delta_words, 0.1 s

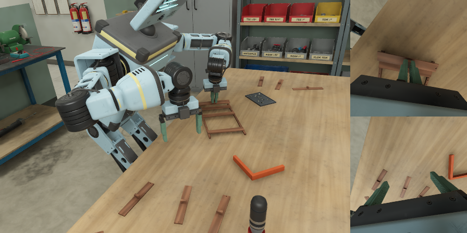R -14 501 818, 0 100 0, 95 0 32, 110. L 157 631 1339, -2 98 20, 100 1 8, 7. Base. Camera 674, -3 47 88, 100 7 0

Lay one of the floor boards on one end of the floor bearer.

R right 0 L down 1 close 7 B500500500
